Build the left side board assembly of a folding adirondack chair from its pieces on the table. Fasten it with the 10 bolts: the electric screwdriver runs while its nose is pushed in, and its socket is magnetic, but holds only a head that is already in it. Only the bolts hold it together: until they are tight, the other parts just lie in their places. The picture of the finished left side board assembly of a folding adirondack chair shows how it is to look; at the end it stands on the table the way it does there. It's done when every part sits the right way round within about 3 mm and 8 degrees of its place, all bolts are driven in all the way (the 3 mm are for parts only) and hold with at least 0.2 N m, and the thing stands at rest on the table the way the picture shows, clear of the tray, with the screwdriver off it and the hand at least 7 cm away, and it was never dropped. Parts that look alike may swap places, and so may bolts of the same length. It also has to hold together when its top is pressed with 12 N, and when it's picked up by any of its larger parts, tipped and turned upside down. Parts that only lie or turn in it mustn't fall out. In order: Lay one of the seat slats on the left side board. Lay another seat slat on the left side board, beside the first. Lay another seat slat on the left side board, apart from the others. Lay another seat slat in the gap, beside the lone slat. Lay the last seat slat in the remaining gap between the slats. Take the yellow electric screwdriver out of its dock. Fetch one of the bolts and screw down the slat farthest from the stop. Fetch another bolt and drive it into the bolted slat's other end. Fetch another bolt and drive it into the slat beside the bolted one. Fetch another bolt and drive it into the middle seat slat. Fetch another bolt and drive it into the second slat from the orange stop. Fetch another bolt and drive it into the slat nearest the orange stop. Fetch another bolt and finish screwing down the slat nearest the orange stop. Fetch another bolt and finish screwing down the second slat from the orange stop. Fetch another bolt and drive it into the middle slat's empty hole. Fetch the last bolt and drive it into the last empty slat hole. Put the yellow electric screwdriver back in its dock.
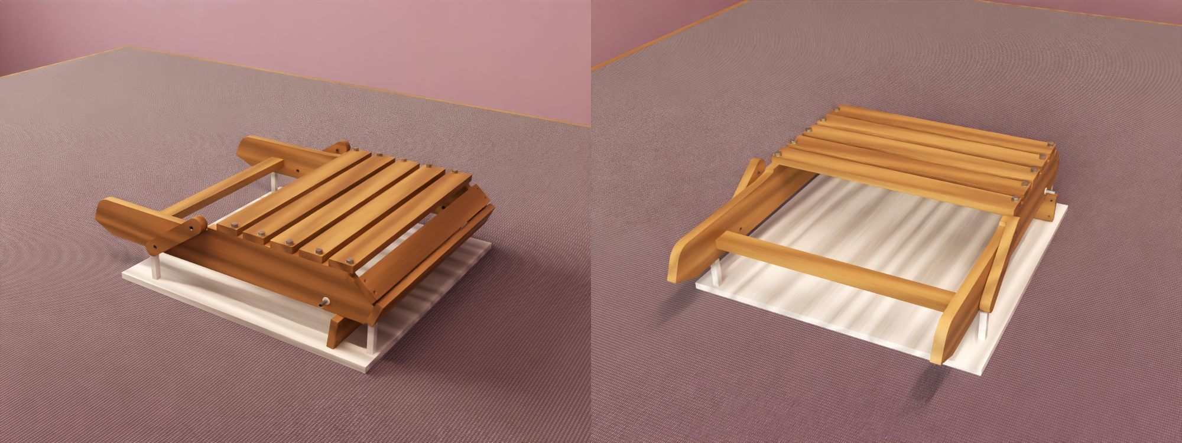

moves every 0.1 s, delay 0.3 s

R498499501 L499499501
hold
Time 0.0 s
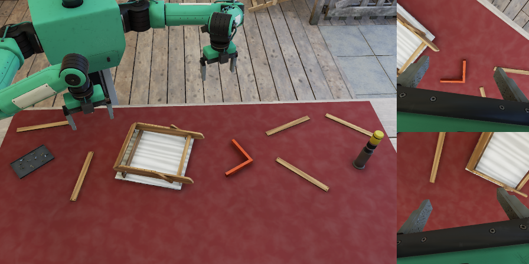C550 R419703428500600500592500539110e334687427 L524709494500600500592500539110e542694576

R499499501
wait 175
B501505500
B504515500
B507527500
L503501501 B509538500
B511548500
B513555500
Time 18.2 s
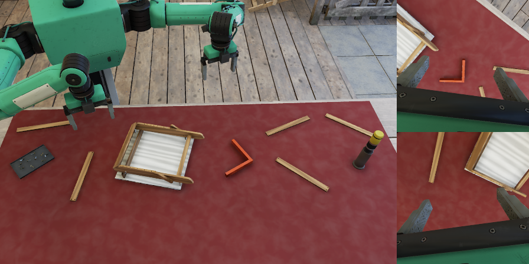C550 R420703429500600500592500539110e337687427 L525708494500600500592500539110e545694576

B514559500
B514560500
B514560500
B513557500
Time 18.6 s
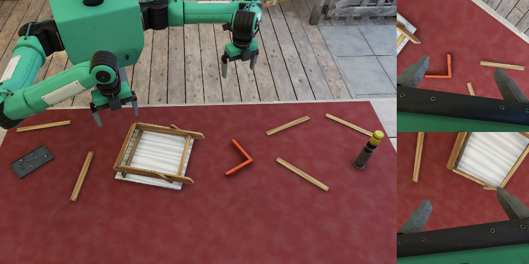C550 R442703432500600500592500539110e358687431 L547709497500600500592500539110e565694579

B512550500
B510542501
B507532501
B505520500
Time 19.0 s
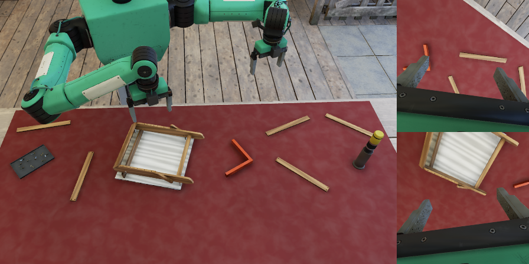C550 R469703437499600500592500539110e384687435 L574709502500600500592500539110e592694584

B502508500
hold
hold
hold
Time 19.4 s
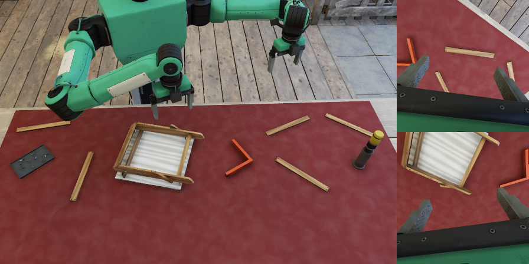C550 R484703440499600500592501539110e399687438 L589709505499600500592501539110e606694587

hold
hold
hold
R497499500
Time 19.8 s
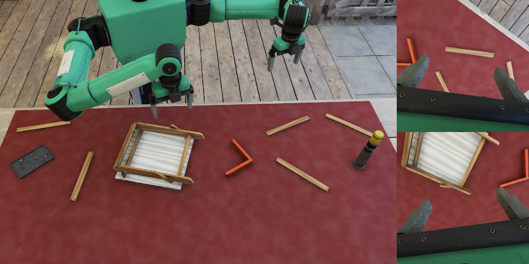C550 R483703440500600500592500539110e399687438 L588709505500600500592500539110e607694587

hold
hold
hold
hold
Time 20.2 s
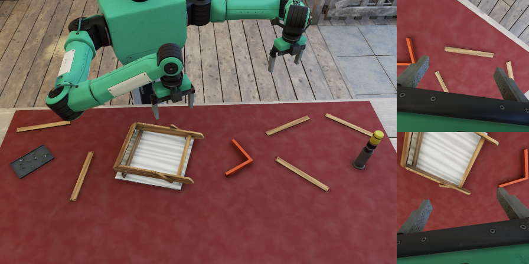C550 R483703440500600500592500539110e399687438 L588709505500600500592500539110e607694587

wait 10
L499499500
L499500498498501500500
L499500494496502499500
L499501491495503498500
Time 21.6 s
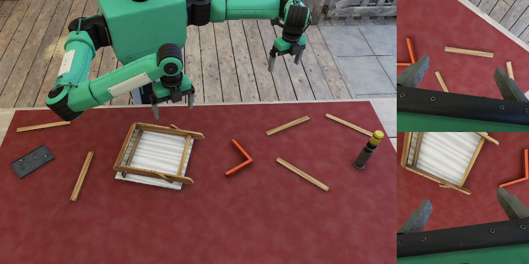C550 R483703440500600500592500539110e399687438 L588709505500600500592500539110e607694587

L499501488493504498500
L499501485491505498500
L500501482489506497500e500499501
L501500479488507496500
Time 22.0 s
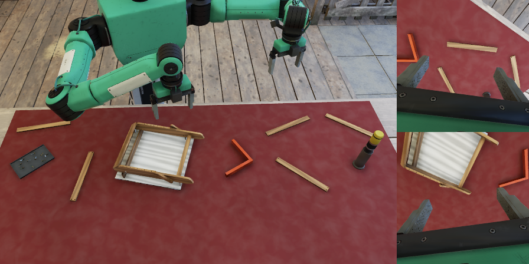C550 R483703440500600500592500539110e399687438 L589710501501600494593501536110e607694587

L501499476486508495500
L500498473485510493500
L500496471483511492500e500500503
L500493470481513491500
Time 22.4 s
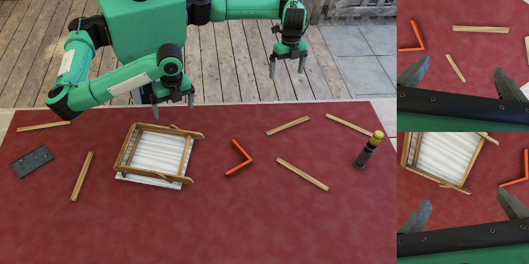C550 R483703440500600500592500539110e399687438 L589711491505596474597501525110e607695588

L499489469480514489500
L498487469480515487500
L496484468479515485500e500501504
L494482469478516484500
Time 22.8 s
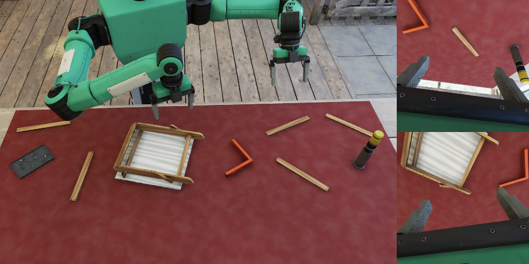C550 R483703440500600500592500539110e399687438 L590709479510587451599494509110e607695590

L490478472477518483500
L486476475477518481500
L482474478476519479500e500502505
L479472482476519477500
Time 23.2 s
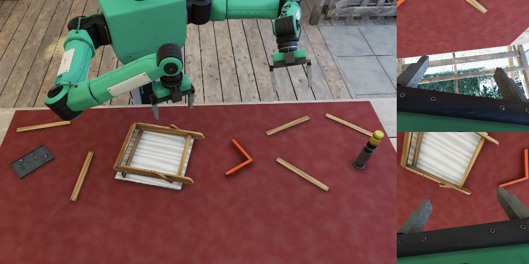C550 R483703440500600500592500539110e399686438 L588702465512564424595471490110e607696591

L480472486475518474500
L483477490475517471500
L487483494476516467500
L487487498476515462500e499503505
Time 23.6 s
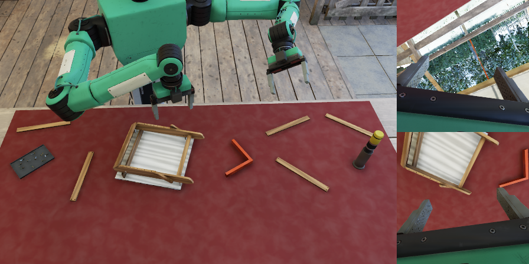C550 R483703440499600500592500539110e399687438 L581691456503531405575436482110e606697594

L483489502477514457500
L477488508477514452500
L473487512476515448500
L470490516476515445500
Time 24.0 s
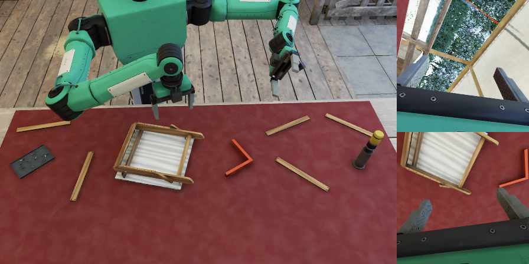C550 R484703440500600500592500539110e399687438 L575684453486497401527404499110e606699597

L466498520476515444500
L465510523477517444500
L468521525479520445500
L474531526481521447500
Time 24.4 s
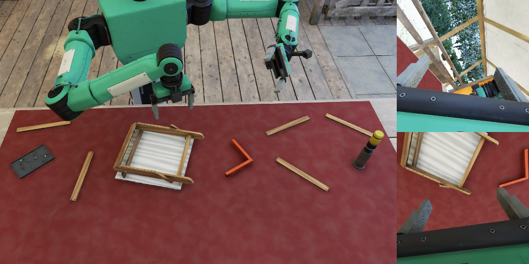C550 R483703440500600500592500539110e399687438 L563680459456486411453419536110e606698598

L482540528483522449500
L491545529486523450500
L501547528489524453500e500494498
Re502502500 L511547527492524456500
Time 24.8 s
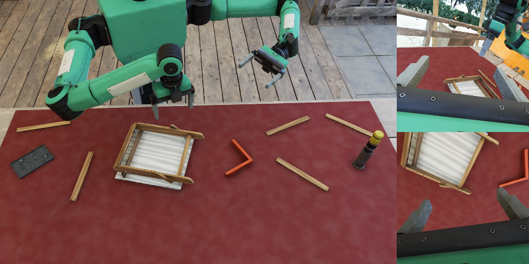C550 R483703440500600500592500539110e399687438 L551692470429510430430491570110e606696599

L519546527495523459500e500495498
Re502503500 L527542526498522461500
L532535526500521464500e500493498
L535532525502520468500
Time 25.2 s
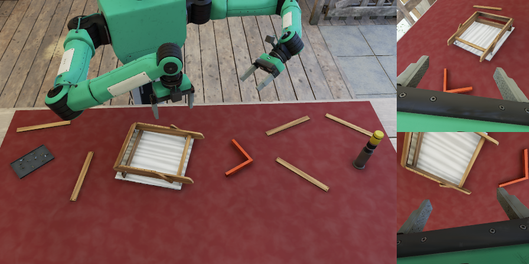C550 R483703440500600500592500539110e399687438 L553713483429552452472541587110e606695600

L537524524504519471500
L537519523506517473500
L536514522506514476500
L533509520507512480500
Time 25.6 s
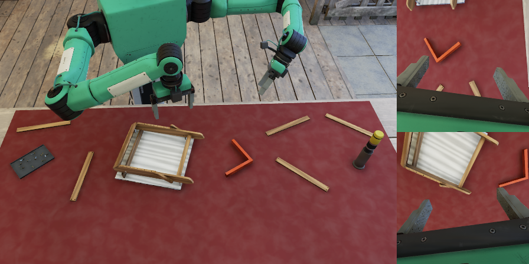C550 R483703440500600500592500539110e399686438 L569729494453584472523543587110e606693601

L529505518507511483500
L525502516507509485500
L522501514506507487500
L517499511505505490500
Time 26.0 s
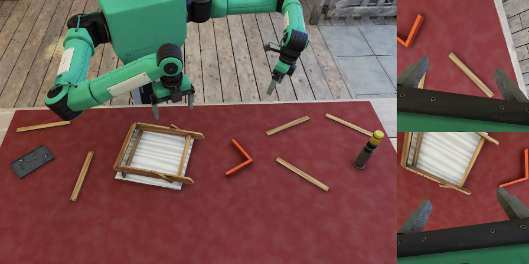C550 R483703440500600500592500539110e399687438 L585735503480597488553521582110e605692602

L512498508504504493500
L508498506503503495500
L504499504
L500499502501500499500
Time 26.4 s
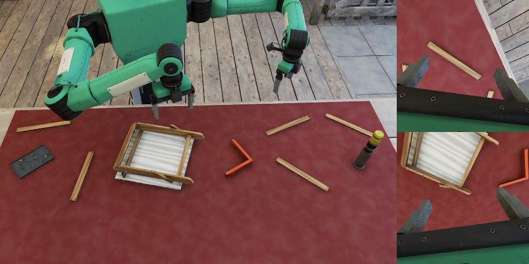C550 R483703440500600500592500539110e399686438 L594736509496600498564504577110e605692602

hold
hold
hold
hold
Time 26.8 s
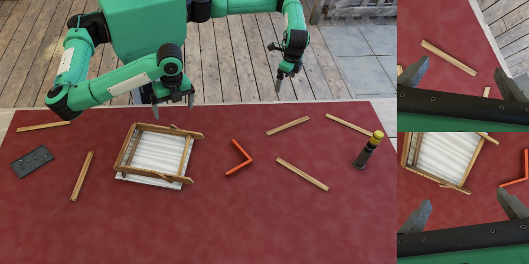C550 R483703440500600500592500539110e399686438 L596736510500600500565500576110e605692602

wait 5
L499500498
L497502493
L496505485500500500473
L495508475
L494512466500500500460
L493515458499500499471
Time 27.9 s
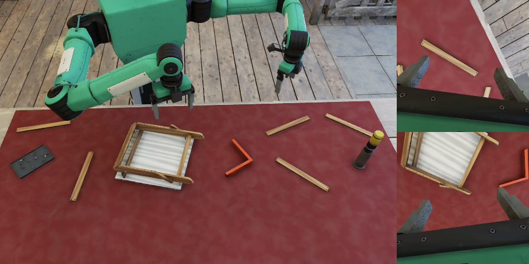C550 R483703440500600500592500539110e399686438 L596736508500600500565500576110e606692600

L493516454499500499500
L493517453
L493517452
L492517451e491507450
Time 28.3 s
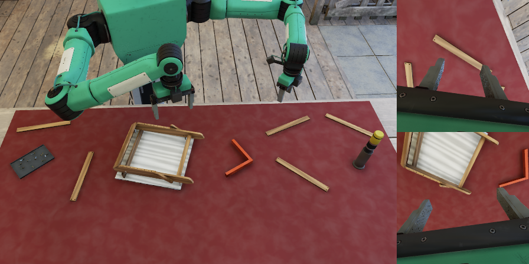C550 R483703440499600500592500539110e399686438 L594742494500600500565500576060e607695586

L492517452
L492515453
L491516456
L490517460
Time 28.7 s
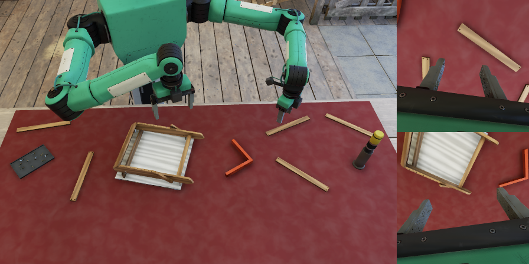C550 R483703440500600500592500539110e399687438 L591750472500600501565500576060e604699564

L492518467
L495518475
L497517485
L499512493
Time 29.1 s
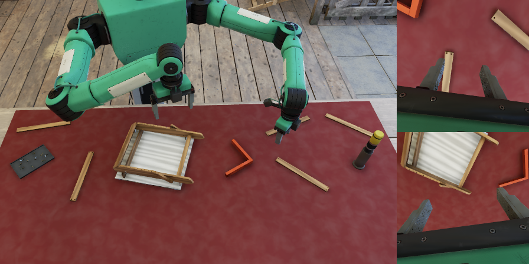C550 R483703440500600500592500539110e399687438 L588758453500600501565500576060e597703545

L500507499
hold
L499500501
hold
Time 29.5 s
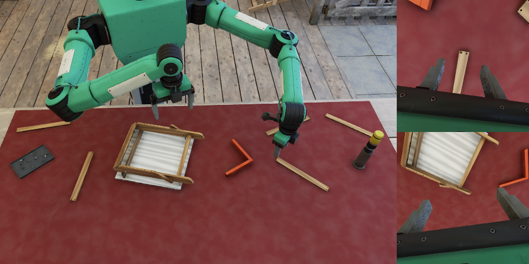C550 R483703440500600500592500539110e399687438 L587766445500600500565500576060e593706538

hold
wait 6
L500500499500500500488
L503504497
L507510495500500500480
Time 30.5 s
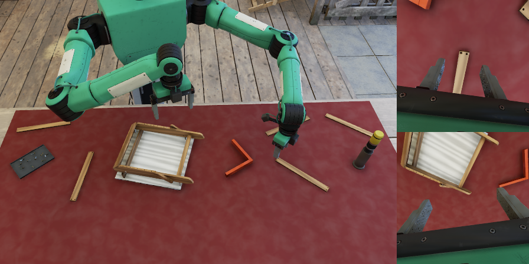C550 R483703440500600500592500539110e399687438 L587767445500600500565500576060e593706538

L511516492
L513520490500499500500
L513522489
L510520492
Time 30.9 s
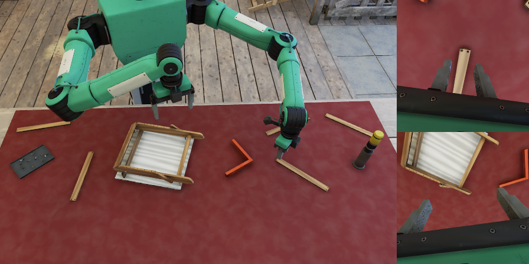C550 R483703440500600500592500539110e399687438 L589770443500600500565500576038e592707536

L506515495499500499500
L503509498
L500505500
L499502501
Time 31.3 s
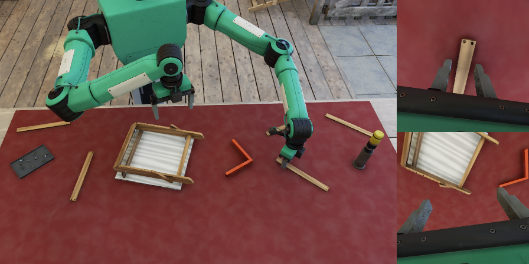C550 R483703439500600500592500539110e399687438 L594780438500600500564500576038e588711531

hold
hold
L499498501500500500480
hold
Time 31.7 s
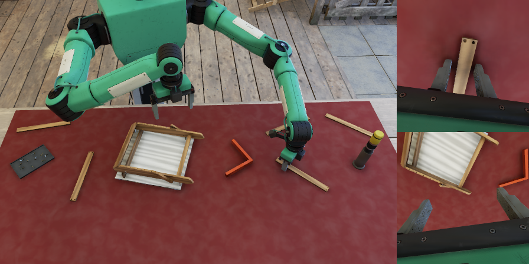C550 R483703440500600500592500539110e399687438 L595782438500600500564500576038e587713530

hold
hold
hold
L499499501500500500496
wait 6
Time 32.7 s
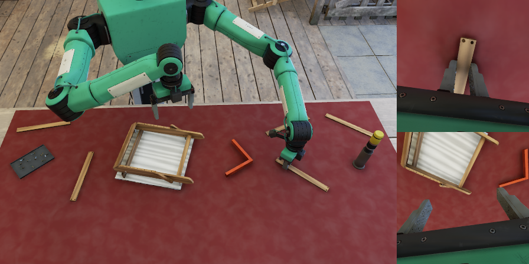C550 R483703440500600500592500539110e399687438 L595782438500600500564500576021e587713530

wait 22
R499499501500500499500 L499497500
R498501501501500496500e493501499 L499492501
R497502502503500492473e483502499 L498485501500499500500e500495498
R495503504506500486500e469503499 L495478500499496502500
R495505504509500480460e459510500 L491474499499492504500e502496499
R496504505511500474475 L484468496498487507500
R495507506513500471500 L477472495498481511500
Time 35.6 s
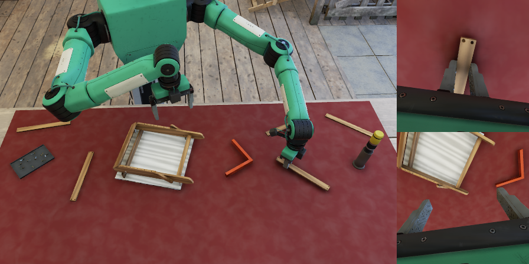C550 R483703440506600502592494539106e395687437 L595779438500600500564500577021e587710530

R495504505513500469500e451546511 L472472493498476515500
R493505506513500468500 L467477493499473517500
R493505506514500469500 L465478492500472518500
R493504506514500469500 L466478490502473519500
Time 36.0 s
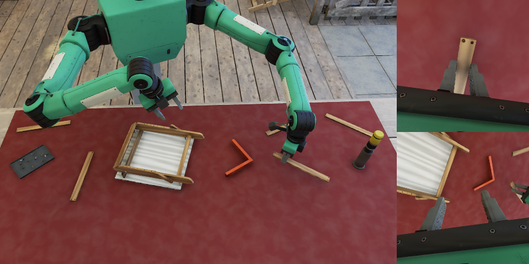C550 R482707442546587520580450534060e371702440 L587766436487599495542510590021e589708532

R493504506514500469500 L466478491503474520500
R493503505513500469500 L466477491505474521500
R495502505512500471500 L467476492507474521500
R498501506511500475500 L466477492508476522500
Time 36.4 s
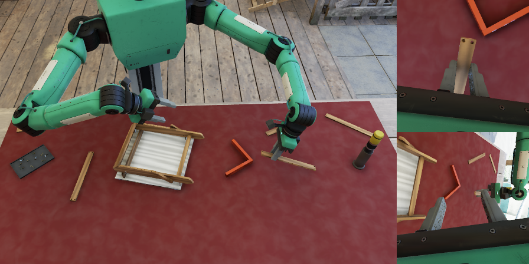C550 R479709444576556533552417522060e357719447 L574758432467593487503515599021e589710533

R502501506508500481500 L467478492509477523500
R506500506505501487500 L468478492510478523500
R508499505503500493500 L467477493512479523500
R507499505e507504499 L467475493513481524500
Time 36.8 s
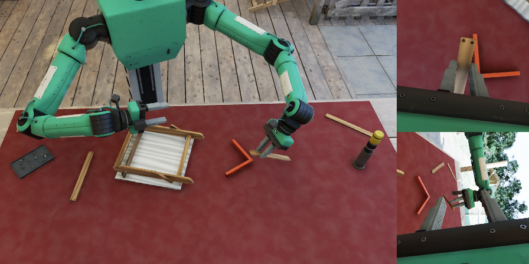C550 R477710446591513539513401505060e350740460 L559748428445581479463499593021e589712533

R504499503 L468474492514483524500
L469476492516484525500
L469475492517485525500
L469475492517487525500
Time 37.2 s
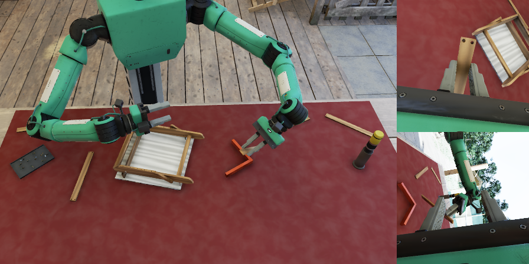C550 R480710448592500539500400499060e352747464 L544738424428562471441466574021e587716533

L469474492518489526500e492508493
L468475493518490526500
L469475494519492526500
L470475495519494526500
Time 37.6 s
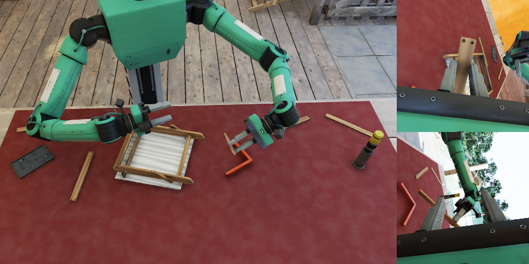C550 R480710448592500539500400499060e353747463 L531727420415540466448429547021e585720530

L474478495516496523500
R500500501 L479482496513497519500
L485487498510498513500
L492491499506499508500
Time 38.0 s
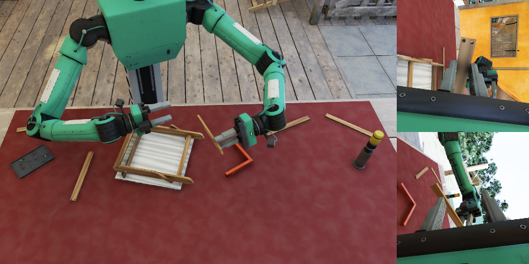C550 R480710448592500539500400499060e353747463 L517716417408515463478404516021e581724528

L497495500502500504500
hold
L500499501500500500500
hold
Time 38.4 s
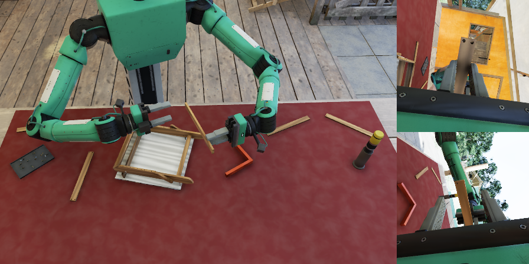C550 R480710448592500539500400499060e353747463 L510710415408501462498400500021e578727526

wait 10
R501499501500500500487
R506499500 L499499502
R512500498500500500489
R519500496
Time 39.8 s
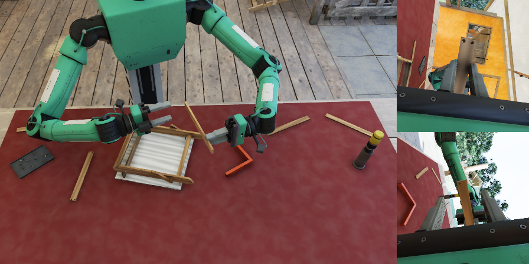C550 R480710448592500539500400499059e353747463 L510710415408501462500400500021e578728526

R524500496
R526499497500501500500
R524498498 L500499501
R518498499
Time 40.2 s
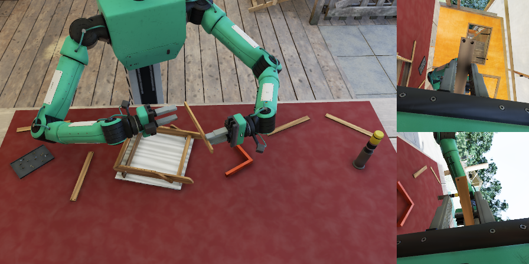C550 R487711446592500539500400499038e358748461 L510710415408501462500400500021e578728526

R512499501
R507499502
R504499502
hold
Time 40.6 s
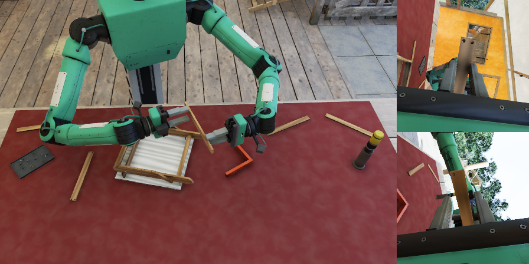C550 R496710445592500538500400499038e367748458 L510710415408500462500400500021e578728526

hold
hold
hold
hold
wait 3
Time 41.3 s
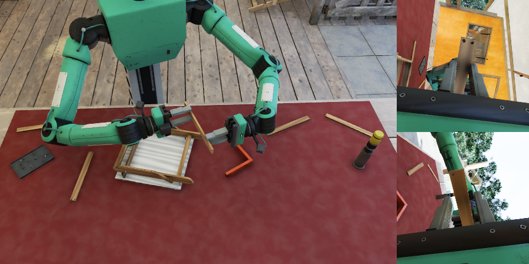C550 R498710445592500538500400499038e369748457 L510710415408501462500400500021e578728526

R500499501500500499480
hold
hold
hold
hold
R499499501500500500496
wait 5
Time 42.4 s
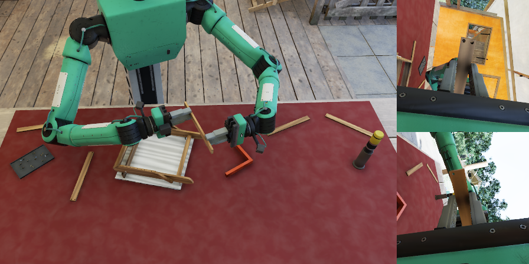C550 R498710445592499538499400499021e369749458 L510710415408500462500400500021e578728526

L500499502500500500517
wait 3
R499499501 L501499501
R497499500 L506499503
R493500500499500501500 L513500507
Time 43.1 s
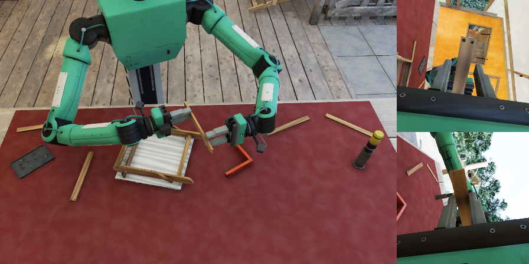C550 R498710445592499538500400499021e369749458 L510710415408501462500400499038e578728526

R489503500499500505500 L522500512499500499500
R486506502500500509500 L530501516498500497500
R484512506500501516500e477473492 L534506521497501492500
R484519510499502523500 L534512525495502486505
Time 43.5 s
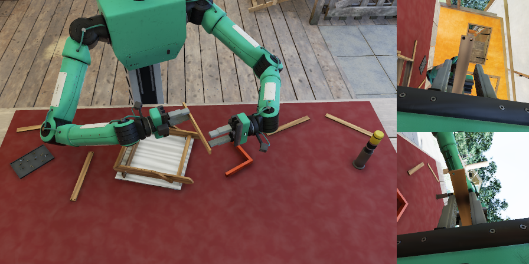C550 R496711445592501538501400500021e367748458 L514711416408501461499400500038e579728528

R484525513498503529500 L531518527492503480500
R484529515498504532500 L528524529490504475522
R484529515498505533500 L527526530489506471500
R483529515497506534500 L528526531490508470500
